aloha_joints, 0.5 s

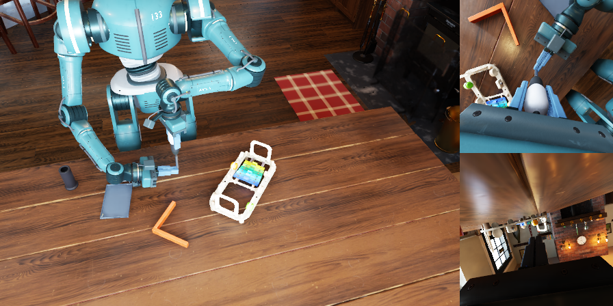R joints 17 14 -34 72 104 -62 85, 419 35 65, 0 98 -20, -100 0 0, 1. L joints 75 23 -81 102 77 -96 5, 420 45 210, 0 0 -100, -95 -31 0, 34. Torso joints 447. Base. Camera 1309 -23 1074, -66 20 -72, 26 96 2
[1.310, 0.405, -1.406, 1.784, 1.347, -1.674, 0.091, 0.31, 0.302, 0.248, -0.599, 1.259, 1.815, -1.083, 1.477, 0.01, 0.447, 0.000, 0.000, 0.000]

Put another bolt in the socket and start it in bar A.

[1.311, 0.405, -1.405, 1.786, 1.348, -1.675, 0.092, 0.00, 0.302, 0.248, -0.599, 1.259, 1.816, -1.084, 1.477, 0.07, 0.448, 0.000, 0.000, 0.000]
